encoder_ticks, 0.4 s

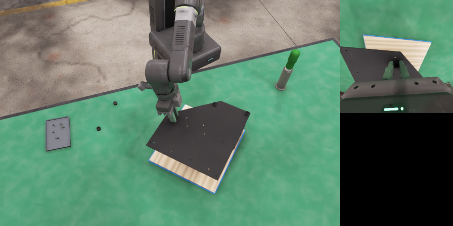R joints 39 38 77 15 64 -86, 464 -349 143, 17 15 -97, -65 76 1, 17. Torso joints 380. Camera 996 -699 1057, -49 31 -81, 53 85 0
2497,2477,2921,2215,2775,1071,17,380

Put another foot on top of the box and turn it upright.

2416,2473,2930,2010,2804,1245,11,380
